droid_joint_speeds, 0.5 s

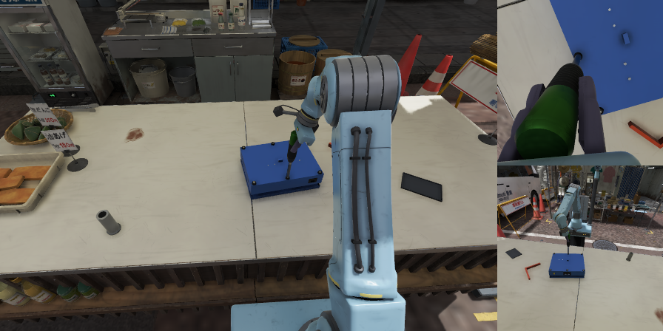R joints 0 39 -11 87 11 72 46, 626 -2 254, 1 33 -94, 100 -2 0, 30. Torso joints 546. Base. Camera 20 180 775, 69 -4 -72, -6 -100 0

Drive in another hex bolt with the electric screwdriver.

[0.07, 0.10, 0.17, -0.21, -0.37, 0.33, -0.56, 1.00, 0.000, 0.000, 0.000, 0.000]
